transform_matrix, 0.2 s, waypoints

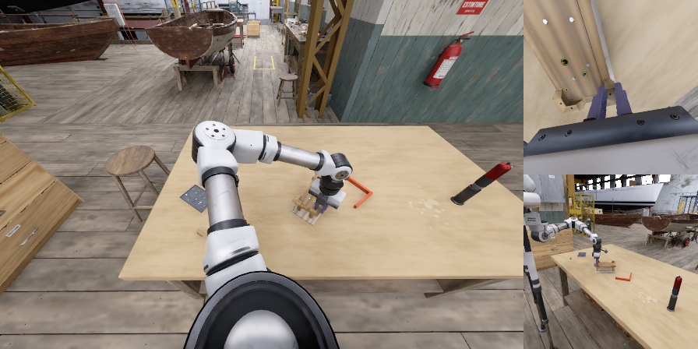R 628 -228 91, 0 0 -100, -65 -76 0, 16. Base. Head 0 46. Camera 250 0 675, 69 0 -72, 0 -100 0
matrix: 0.759 -0.651 -0.003 0.628 -0.651 -0.759 -0.001 -0.228 -0.001 0.003 -1.000 0.091; gripper: 0.016
base: 0.000 0.000 0.000
head: -0.001 0.804

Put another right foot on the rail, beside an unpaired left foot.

matrix: 0.759 -0.651 -0.002 0.628 -0.651 -0.759 -0.002 -0.228 -0.001 0.002 -1.000 0.088; gripper: 0.008
